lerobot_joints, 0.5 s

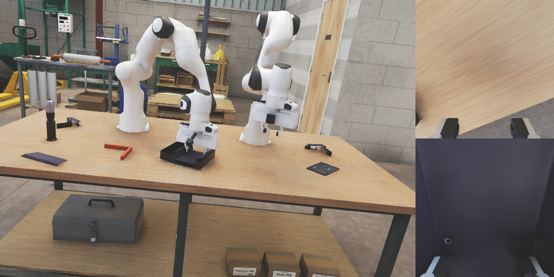R joints 68 32 -20 128 19 22 54, 439 25 38, 6 -2 -100, -34 -94 0, 62. L joints 29 -5 -27 148 -3 37 -25, 500 343 189, 0 0 -100, 50 87 0, 50. Camera 1781 46 527, -95 2 -30, -1 99 10
{"right_j1.pos": 68.2, "right_j2.pos": 31.7, "right_j3.pos": -19.7, "right_j4.pos": 127.9, "right_j5.pos": 18.9, "right_j6.pos": 21.9, "right_j7.pos": 53.9, "right_grip.pos": 78, "left_j1.pos": 28.6, "left_j2.pos": -5.1, "left_j3.pos": -26.8, "left_j4.pos": 148.0, "left_j5.pos": -3.5, "left_j6.pos": 36.5, "left_j7.pos": -25.0, "left_grip.pos": 63}

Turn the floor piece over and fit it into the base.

{"right_j1.pos": 76.4, "right_j2.pos": 32.0, "right_j3.pos": -26.7, "right_j4.pos": 130.1, "right_j5.pos": 13.7, "right_j6.pos": 18.1, "right_j7.pos": 61.2, "right_grip.pos": 93, "left_j1.pos": 28.6, "left_j2.pos": -5.1, "left_j3.pos": -26.8, "left_j4.pos": 148.1, "left_j5.pos": -3.5, "left_j6.pos": 36.5, "left_j7.pos": -24.9, "left_grip.pos": 63}
